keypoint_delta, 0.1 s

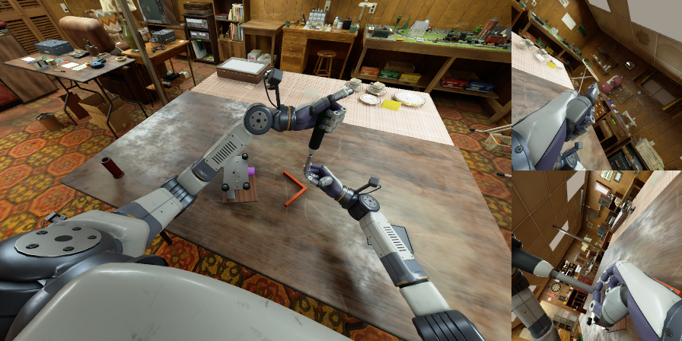R 161 467 392, -98 -21 1, 0 7 100, 0, tips 18 40 106, 19 54 107, 6 45 63, -10 43 56, -22 42 51. L 224 240 350, 80 5 -60, -60 4 -80, 0, tips 54 -100 78, 23 -36 61, 5 -31 62, -11 -28 59, -28 -40 72. Base. Head 22 49. Camera 653, 0 76 65, 100 0 0

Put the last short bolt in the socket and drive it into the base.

R500501500t500497500i500503500m500500501r500499501l500500500 L500499500500501499500501499t500500500i499498498m500495494r500496495l500500498 B500500500 E499500
